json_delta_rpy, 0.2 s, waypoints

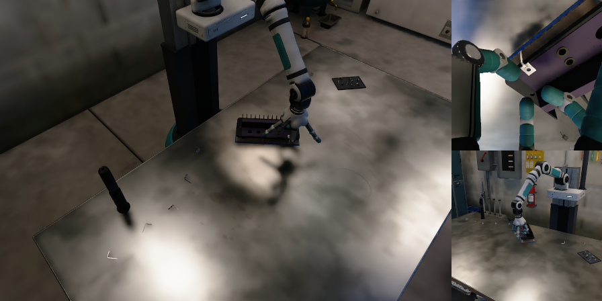R 668 -98 69, -8 11 -99, -60 79 14, 35, tips 0 -25 133, 112 -36 129, 15 21 133, -15 21 132, -109 -35 132. Base. Camera 1099 -891 973, -47 45 -76, 70 71 -1

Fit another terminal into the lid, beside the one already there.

{"arm": {"position": {"x": 3.6, "y": 1.5, "z": -2.8}, "rotation": {"roll": -0.1, "pitch": -0.1, "yaw": -0.2}, "thumb": {"thumb_x": 0.0, "thumb_y": -0.2, "thumb_z": 0.1}, "index": {"index_x": -0.4, "index_y": 0.0, "index_z": 0.9}, "middle": {"middle_x": 0.1, "middle_y": 0.0, "middle_z": -0.6}, "ring": {"ring_x": -0.1, "ring_y": 0.1, "ring_z": -0.1}, "little": {"little_x": -3.2, "little_y": -1.2, "little_z": -3.4}}}
